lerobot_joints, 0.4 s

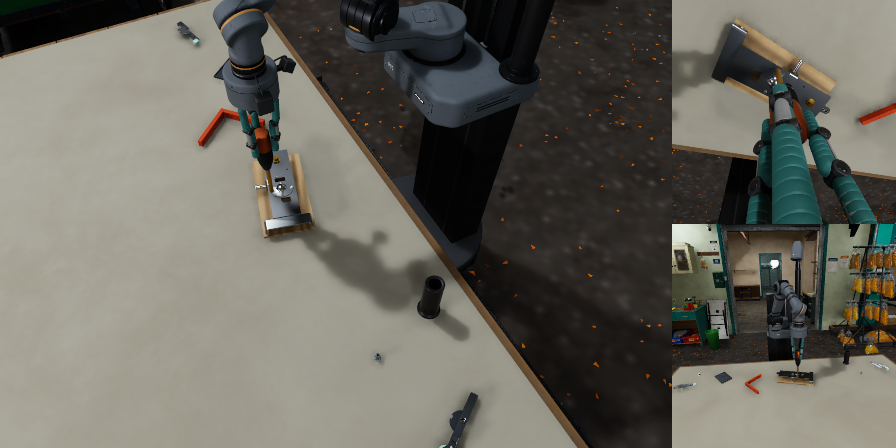R joints 19 -41 21 102 -19 66 -55, 532 79 197, 0 -1 -100, 86 -50 0, 36. Torso joints 721. Base. Camera 743 882 1025, -25 -53 -81, -90 45 -2
{"j1.pos": 18.8, "j2.pos": -41.0, "j3.pos": 21.5, "j4.pos": 102.4, "j5.pos": -18.7, "j6.pos": 66.3, "j7.pos": -55.4, "grip.pos": 28, "t1.pos": 720.6, "forward.pos": 0.0, "left.pos": 0.0, "turn_left.pos": 0.0}

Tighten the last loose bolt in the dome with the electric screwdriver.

{"j1.pos": 13.2, "j2.pos": -33.1, "j3.pos": 19.8, "j4.pos": 106.4, "j5.pos": -17.6, "j6.pos": 63.0, "j7.pos": -56.7, "grip.pos": 19, "t1.pos": 728.8, "forward.pos": 0.0, "left.pos": 0.2, "turn_left.pos": 0.0}
